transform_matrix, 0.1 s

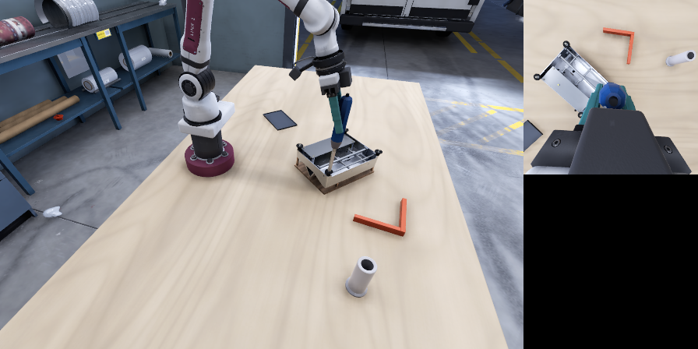R 414 -33 245, 34 -3 -94, -8 -100 1, 29. Camera 400 -648 591, -23 71 -66, 95 30 0
matrix: 0.937 -0.078 0.340 0.414 -0.071 -0.997 -0.034 -0.033 0.341 0.008 -0.940 0.245; gripper: 0.029

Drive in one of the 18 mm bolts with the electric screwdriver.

matrix: 0.911 -0.248 0.329 0.414 -0.231 -0.969 -0.092 -0.033 0.342 0.008 -0.940 0.245; gripper: 0.000
